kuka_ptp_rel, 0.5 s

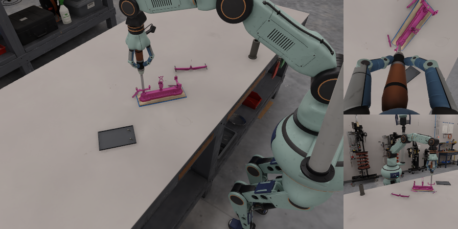R joints -15 46 51 -4 74 -133, 622 162 210, 1 -3 -100, -86 50 -2, 22, tips 0 -25 144, 14 7 142, -14 7 142. Torso joints 253. Base. Camera -13 787 836, 42 -55 -73, -80 -60 -1

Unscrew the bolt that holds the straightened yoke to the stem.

PTP_REL {A1 0.00, A2 -0.51, A3 -1.18, A4 0.03, A5 1.76, A6 1.36}
GRIP(7.1)
SET_middle({middle_x 0.1, middle_y 0.0, middle_z -1.0})
